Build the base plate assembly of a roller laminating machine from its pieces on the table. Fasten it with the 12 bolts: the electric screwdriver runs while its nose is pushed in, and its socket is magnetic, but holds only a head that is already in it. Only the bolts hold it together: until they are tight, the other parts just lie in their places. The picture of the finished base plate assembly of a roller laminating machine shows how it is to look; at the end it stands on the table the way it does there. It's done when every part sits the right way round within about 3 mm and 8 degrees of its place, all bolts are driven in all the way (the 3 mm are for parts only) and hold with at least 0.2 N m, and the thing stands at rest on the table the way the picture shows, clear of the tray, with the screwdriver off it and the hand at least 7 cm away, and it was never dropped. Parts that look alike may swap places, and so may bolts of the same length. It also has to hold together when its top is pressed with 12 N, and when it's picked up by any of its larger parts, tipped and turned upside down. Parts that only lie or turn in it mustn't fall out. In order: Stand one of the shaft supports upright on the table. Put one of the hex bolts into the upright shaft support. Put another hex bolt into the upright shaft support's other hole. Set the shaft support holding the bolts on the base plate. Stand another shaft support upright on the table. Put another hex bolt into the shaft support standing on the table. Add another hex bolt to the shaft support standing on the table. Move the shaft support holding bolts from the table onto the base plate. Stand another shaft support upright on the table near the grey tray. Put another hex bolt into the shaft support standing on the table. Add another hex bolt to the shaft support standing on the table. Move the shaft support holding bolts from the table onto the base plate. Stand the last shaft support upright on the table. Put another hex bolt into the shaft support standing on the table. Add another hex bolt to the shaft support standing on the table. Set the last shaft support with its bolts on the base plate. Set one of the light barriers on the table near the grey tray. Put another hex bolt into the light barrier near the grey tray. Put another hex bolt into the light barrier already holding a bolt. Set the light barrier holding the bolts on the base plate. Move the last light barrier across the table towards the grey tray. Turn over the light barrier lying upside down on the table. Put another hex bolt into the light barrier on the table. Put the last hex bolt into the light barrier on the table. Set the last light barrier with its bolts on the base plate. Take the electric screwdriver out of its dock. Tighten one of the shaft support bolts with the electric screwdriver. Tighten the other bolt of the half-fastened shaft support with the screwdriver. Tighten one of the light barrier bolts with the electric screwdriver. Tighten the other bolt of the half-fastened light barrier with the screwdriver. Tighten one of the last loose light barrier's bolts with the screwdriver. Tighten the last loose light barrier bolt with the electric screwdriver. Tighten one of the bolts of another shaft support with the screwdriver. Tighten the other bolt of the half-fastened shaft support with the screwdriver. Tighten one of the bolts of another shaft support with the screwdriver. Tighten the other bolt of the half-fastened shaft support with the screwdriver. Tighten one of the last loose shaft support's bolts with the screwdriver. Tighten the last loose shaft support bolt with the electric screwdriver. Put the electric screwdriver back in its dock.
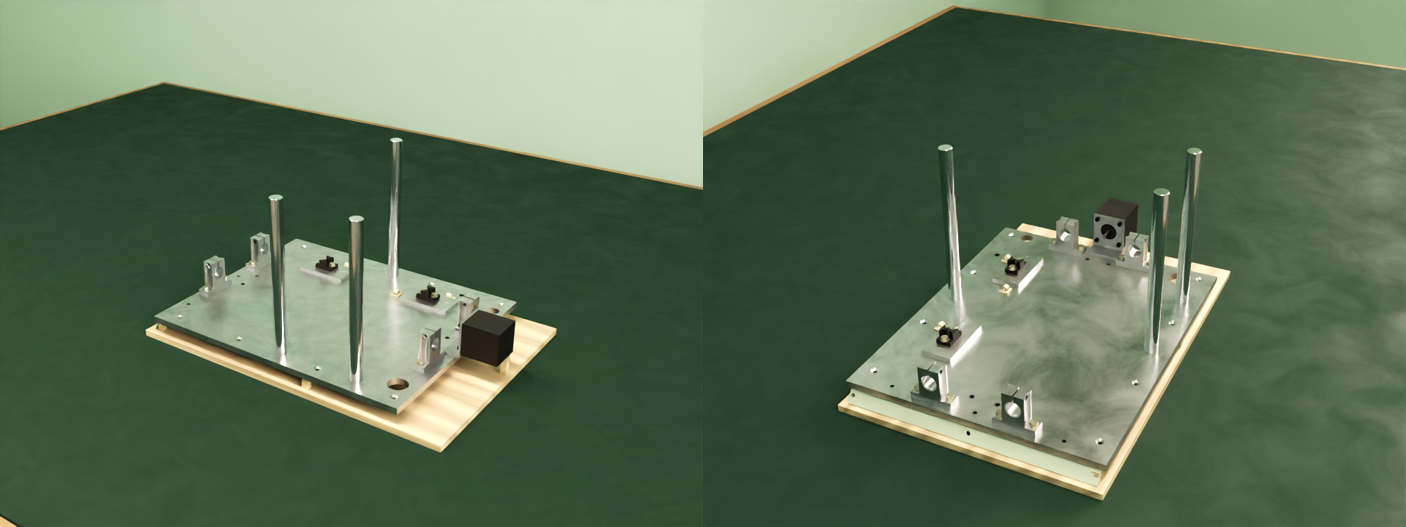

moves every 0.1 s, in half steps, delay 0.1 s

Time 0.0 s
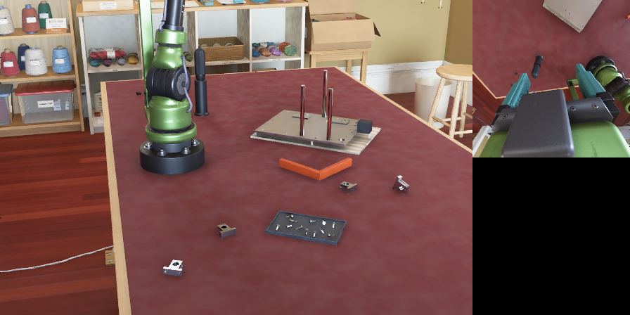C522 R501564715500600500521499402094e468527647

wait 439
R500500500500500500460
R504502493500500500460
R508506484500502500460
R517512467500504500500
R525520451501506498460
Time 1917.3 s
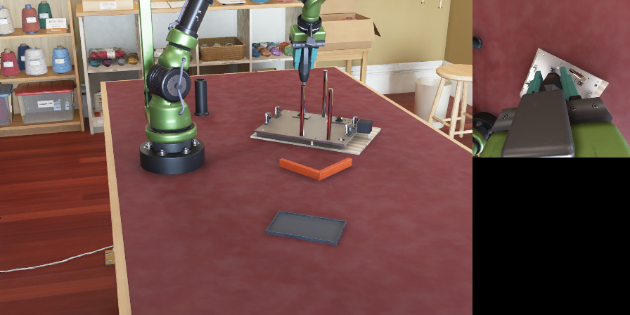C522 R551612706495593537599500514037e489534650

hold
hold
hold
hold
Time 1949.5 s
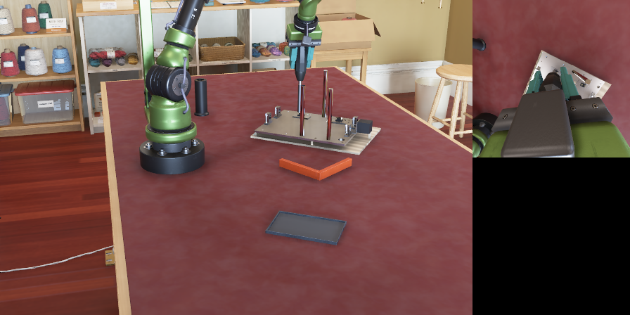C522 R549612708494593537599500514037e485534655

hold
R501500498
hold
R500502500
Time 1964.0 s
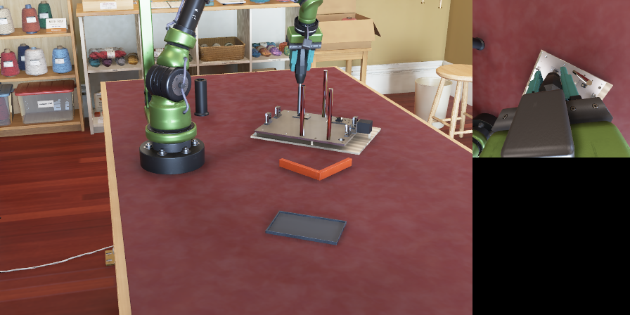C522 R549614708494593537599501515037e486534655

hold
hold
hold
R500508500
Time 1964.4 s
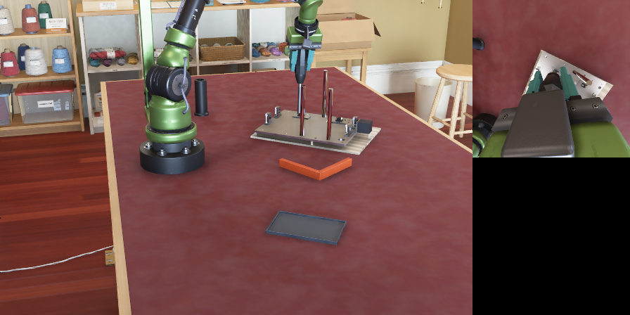C522 R549614708494593537599501514037e486534655

R500508500
hold
hold
hold
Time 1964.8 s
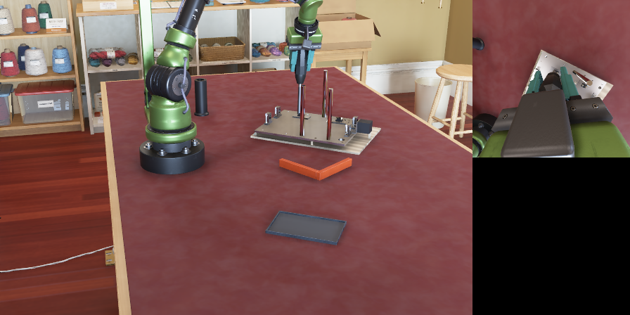C522 R549614708494593537599501515037e486534656

R500508500
hold
hold
hold
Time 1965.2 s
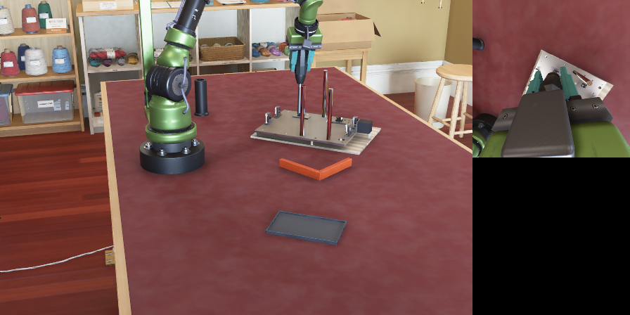C522 R549614708494592537599501514037e486534656

hold
Re490504518
hold
hold
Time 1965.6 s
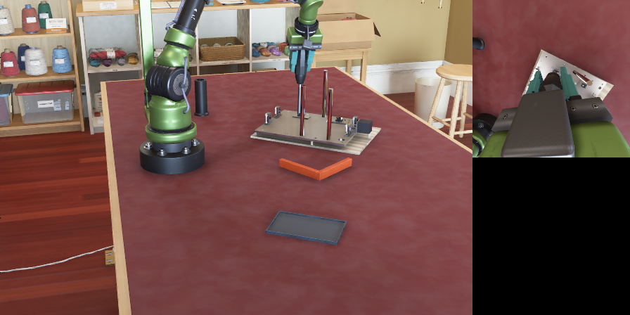C522 R549614708494593537599501515037e485535658

hold
hold
hold
hold
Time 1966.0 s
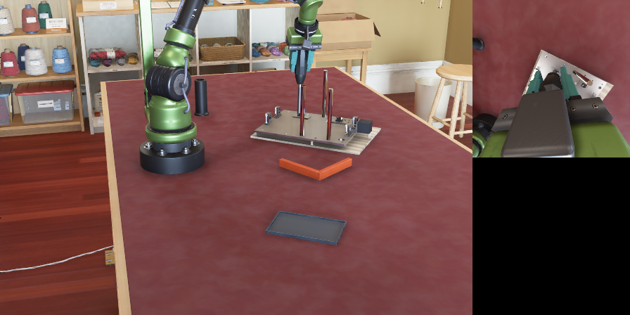C522 R549614708494593537599501514037e485535658

R500508500
hold
hold
hold
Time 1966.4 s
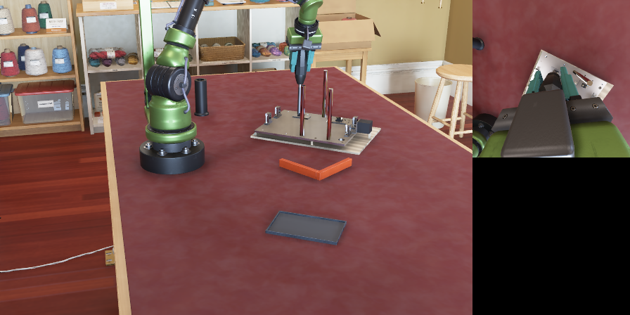C522 R549614708494593537599501514037e485535658

R500506500
hold
hold
hold
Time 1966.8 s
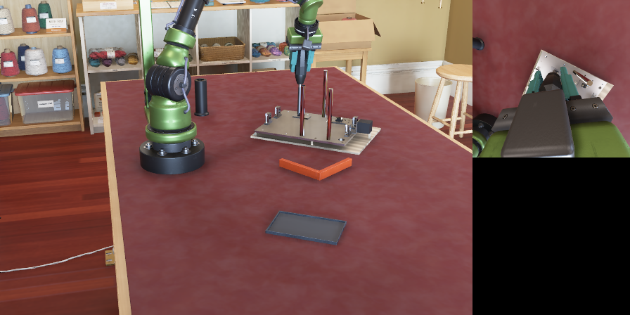C522 R549614708494593537599501514037e485535658

hold
hold
hold
hold
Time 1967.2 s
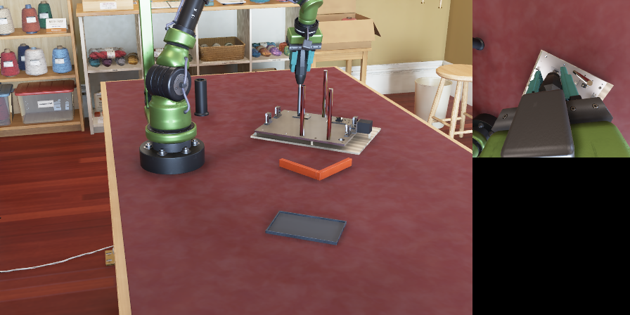C522 R549614708494593537599501514037e485535658

hold
hold
hold
hold
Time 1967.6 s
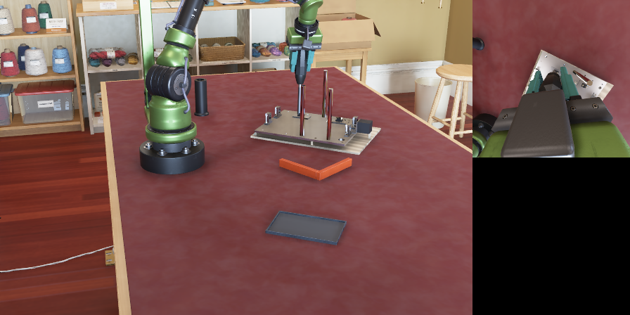C522 R549614708494593537599501514037e485535658

hold
R500504500
R500502500
R498494499
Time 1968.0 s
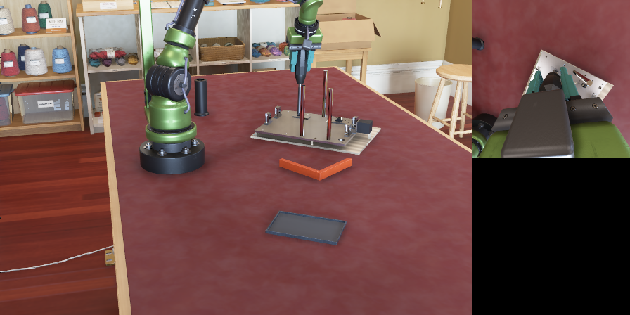C522 R549614708494592538599501514037e485535658

R498486499
R503476497497502500500
R508460491494502501500
R521460481493502499500
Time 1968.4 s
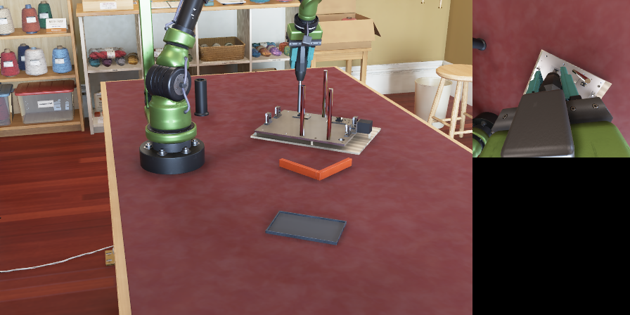C522 R550608707494593535599501513037e484534657

R536466472491504498500
R556478466492508501500
R572488463494512501500
R579498466498516499500
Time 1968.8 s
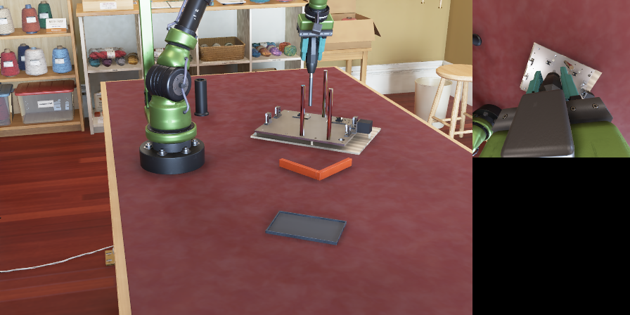C522 R560604700496595531600502508037e490537658

R579506476505518497500
R565512486510516498500
R550512492510512498500
R533508498507508498500
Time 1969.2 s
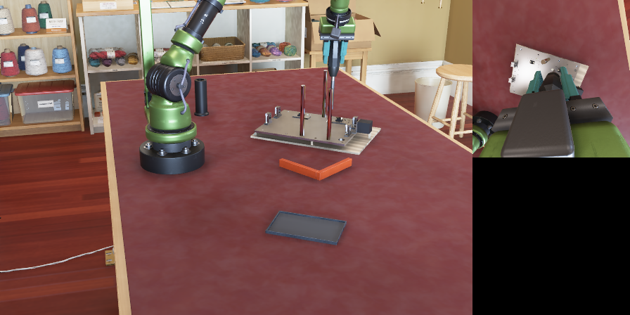C522 R575607697501593536600500496037e499542658

R516504500504504498500
hold
R502498501
hold
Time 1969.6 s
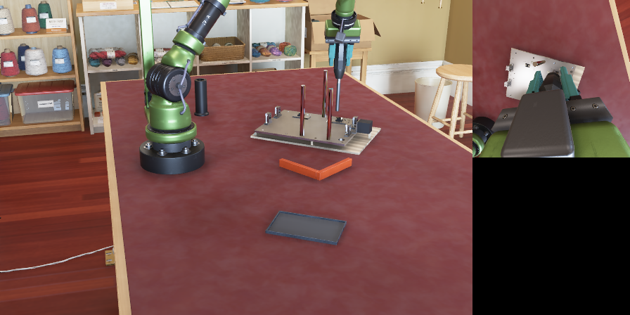C522 R576607697502593537600500495037e500543658

hold
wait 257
R500502497
R497506495
R496508492
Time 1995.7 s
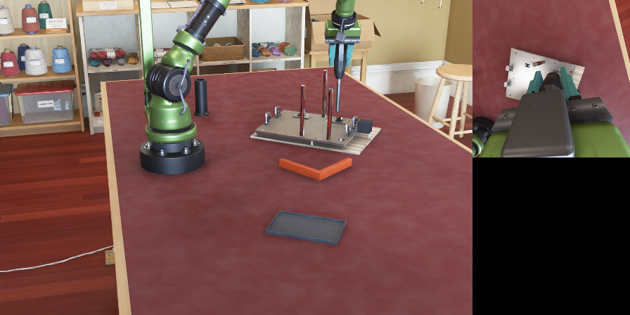C522 R576608696502593537600500495037e500543658

R496510492
R498510493
R499508494
R498506496
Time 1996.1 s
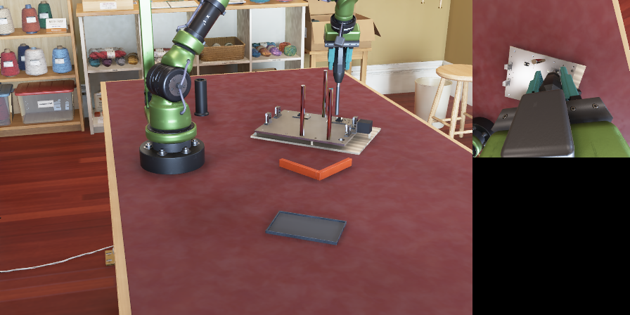C522 R576610695502593537600500495037e500543658

R500504497
R500502500
R500502500
R500502500
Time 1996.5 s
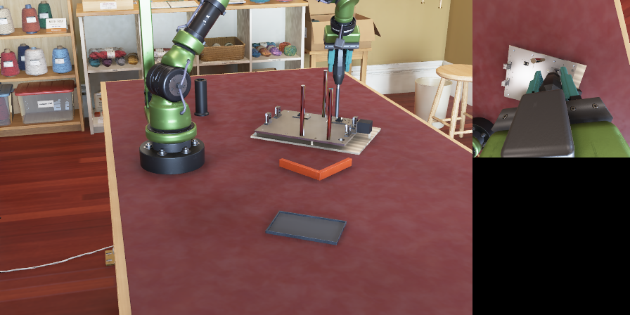C522 R576611695502593537600500495037e500543658

hold
R500500500
hold
hold
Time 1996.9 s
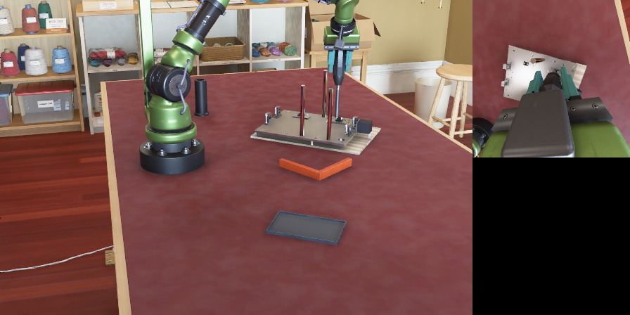C522 R576612695502593537600500495037e500543658

R500498500
hold
hold
R500498497
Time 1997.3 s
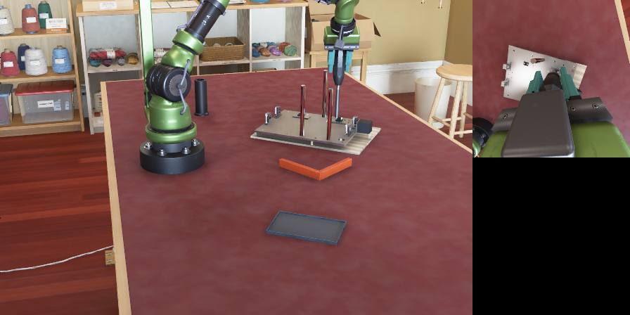C522 R576612695502593537600500495037e500543658

hold
R501498498
R501498498
hold
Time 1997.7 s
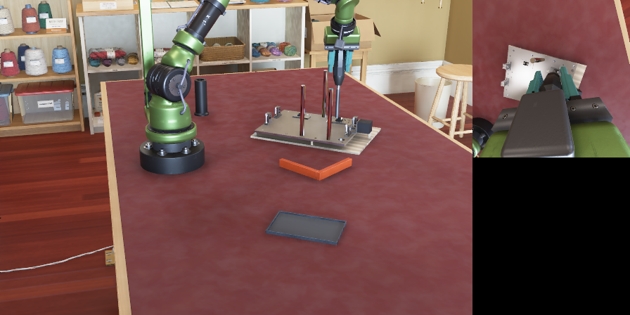C522 R576612694502593537600500495037e500543658

hold
R502498501
R502500501
hold
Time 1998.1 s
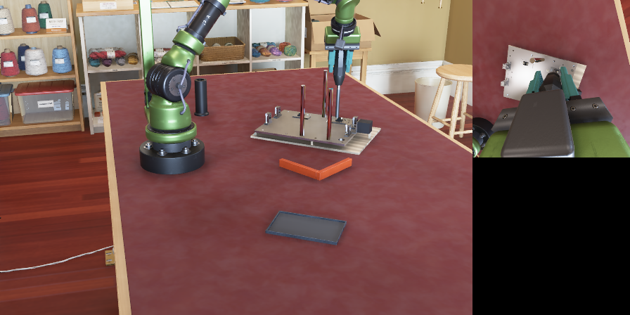C522 R576612695502593537600500495037e500543658

R498500499
hold
hold
R500500500
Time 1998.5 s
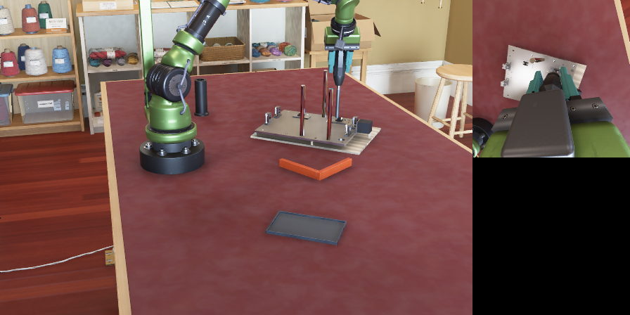C522 R576612695502593537600500495037e500543658

hold
hold
hold
hold
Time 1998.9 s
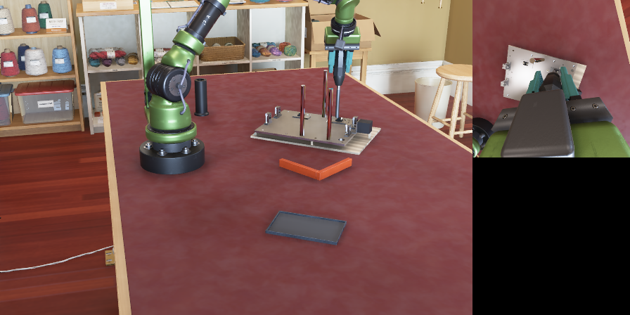C522 R576612695502593537600500495037e500543658

hold
hold
hold
hold
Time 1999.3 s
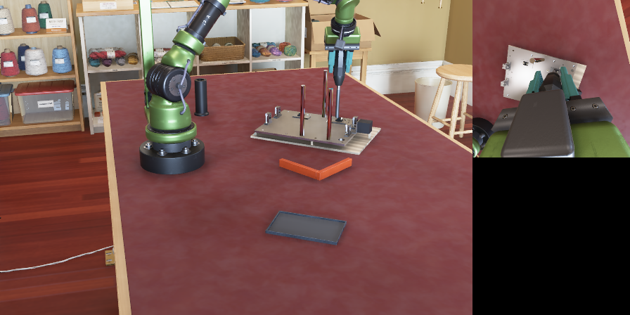C522 R576612695502593537600500495037e500543658

hold
hold
hold
hold
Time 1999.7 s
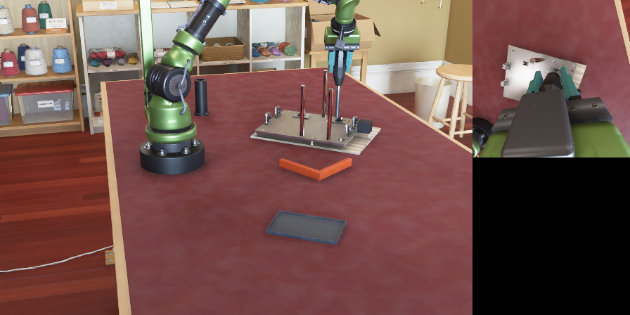C522 R576612695502593537600500495037e500543658

hold
hold
hold
hold
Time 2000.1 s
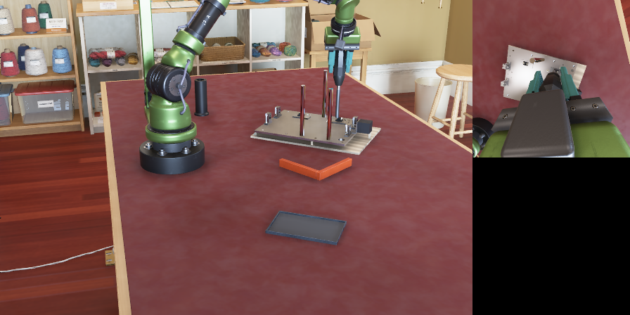C522 R576612695502593537600500495037e500543658

hold
hold
hold
hold
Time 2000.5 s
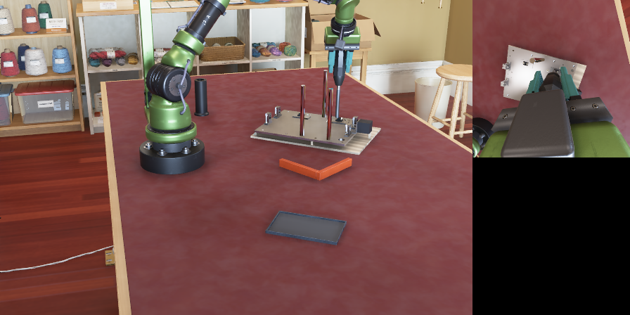C522 R576612695502593537600500495037e500543658

hold
R500498500
R500496500500496500500
R497496500500482500500
R496498499500468500500
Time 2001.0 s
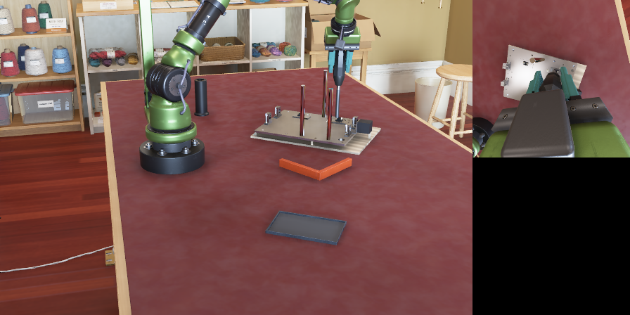C522 R576612695500593537600500501037e501544658

R494500498500462500500
R493498499500462500500
R496498499500464500500
R496498499500468500500
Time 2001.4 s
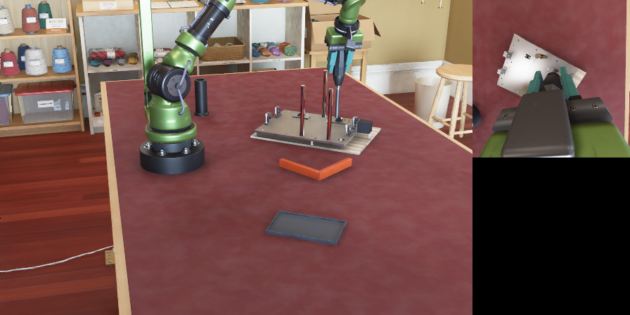C522 R574612694490593536596500528037e505547657

R498498499502480501500
hold
hold
R500498500
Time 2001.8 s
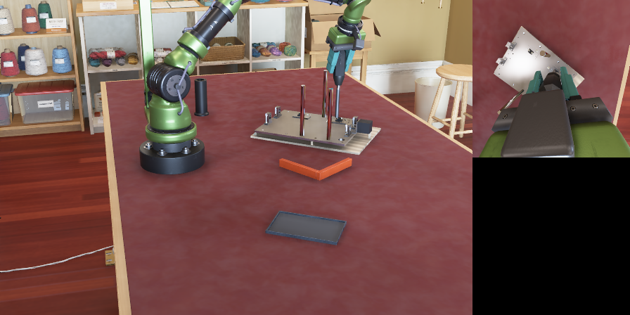C522 R574612694486593535593500536037e507548657

hold
R502498501
R500498503
hold
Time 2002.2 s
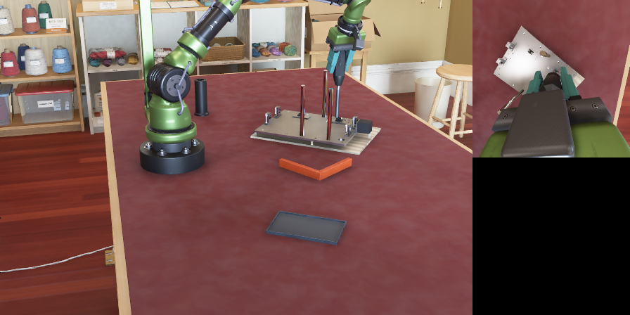C522 R574612694486593535593500536037e507548657

R499498502
R497498500
R498498499
hold
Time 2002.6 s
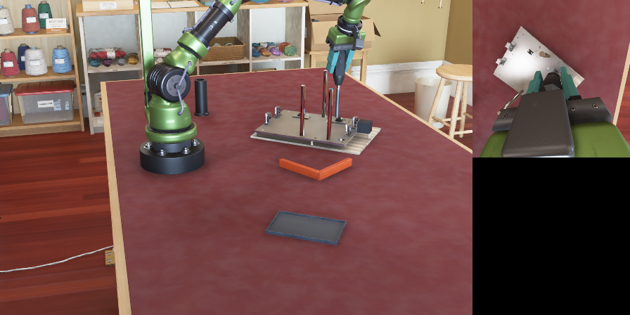C522 R574612694486593535593500536037e507548657

R500498497
hold
hold
R500500500
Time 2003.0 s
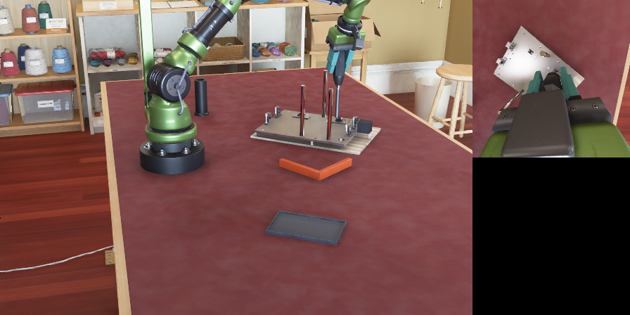C522 R574612694486593535593500536037e507548657

hold
hold
R499498502
hold
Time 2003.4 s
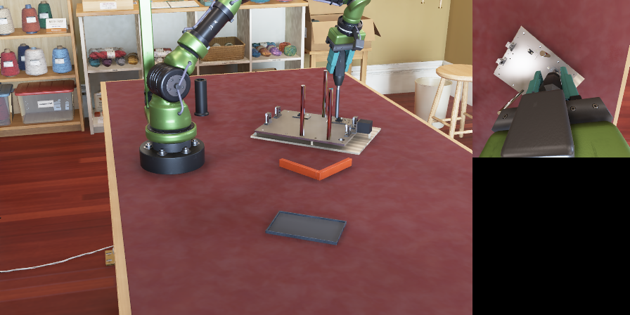C522 R574612694486593535593500536037e507548657

hold
R500500500
hold
hold
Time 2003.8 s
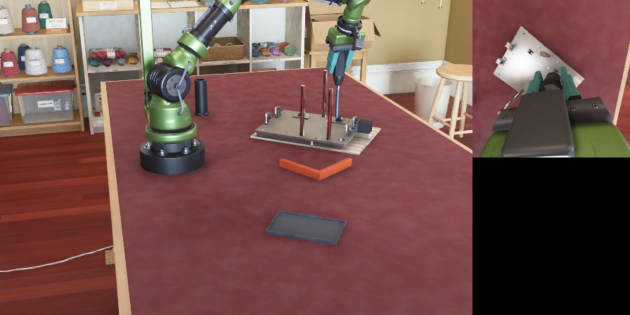C522 R574612694486593535593500536037e507548657

hold
hold
hold
hold
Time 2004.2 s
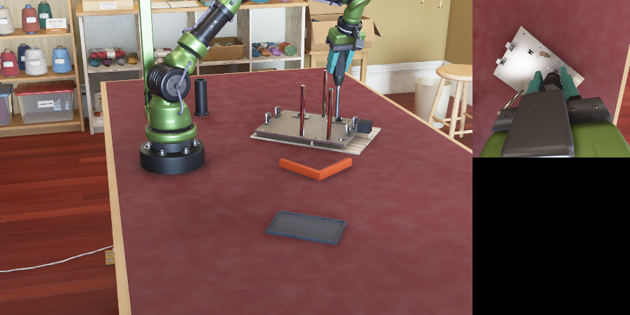C522 R574612694486593535593500536037e507548657

hold
hold
hold
hold
hold
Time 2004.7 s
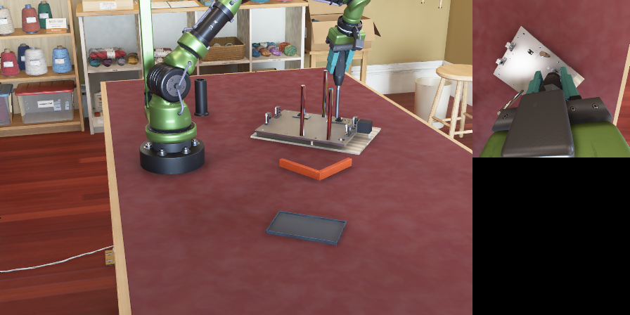C522 R574612694486593535593500536037e507548657

hold
hold
hold
hold
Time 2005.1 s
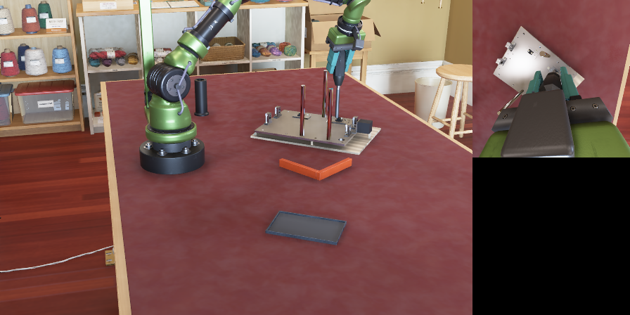C522 R574612694486593535593500536037e507548657

hold
hold
hold
hold
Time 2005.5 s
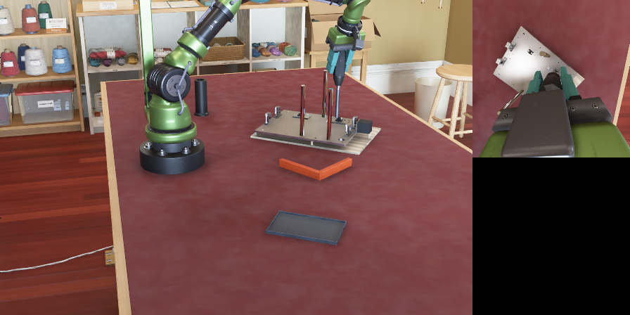C522 R574612694486593535593500536037e507548657

hold
hold
hold
hold
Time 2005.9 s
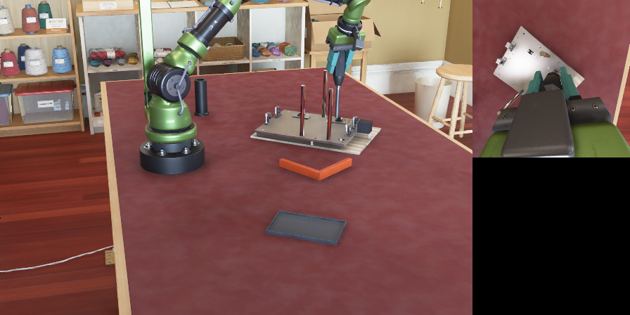C522 R574612694486593535593500536037e507548657

hold
hold
hold
hold
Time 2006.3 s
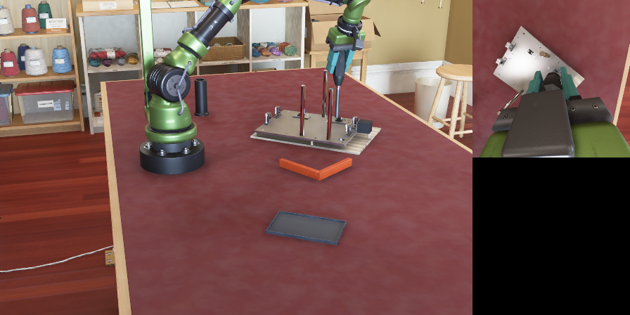C522 R574612694486593535593500536037e507548657

hold
hold
hold
hold
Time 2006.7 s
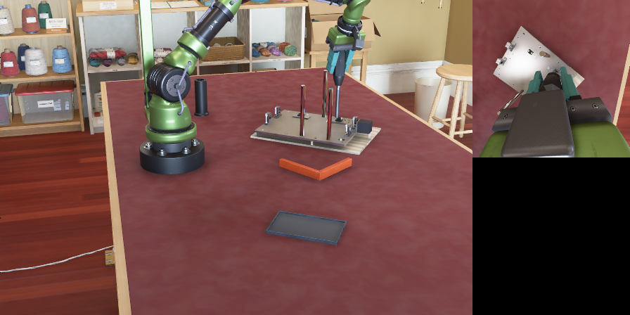C522 R574612694486593535593500536037e507548657

hold
hold
hold
hold
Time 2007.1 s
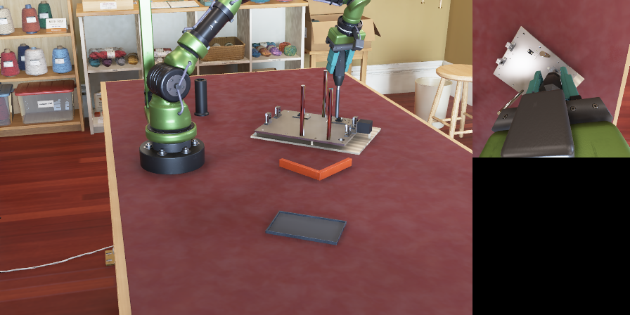C522 R574612694486593535593500536037e507548657

hold
hold
hold
hold
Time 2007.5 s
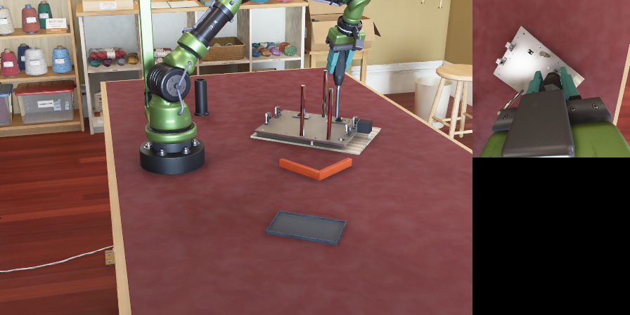C522 R574612694486593535593500536037e507548657

hold
hold
hold
hold
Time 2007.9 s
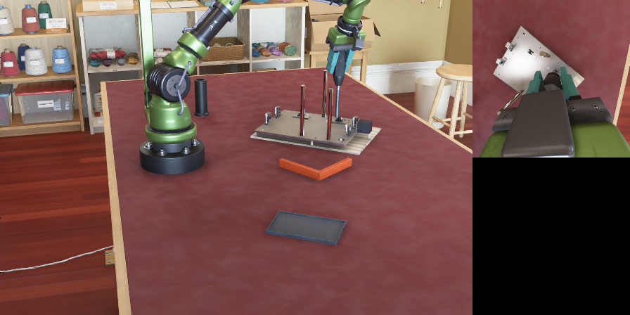C522 R574612694486593535593500536037e507548657

hold
hold
hold
hold
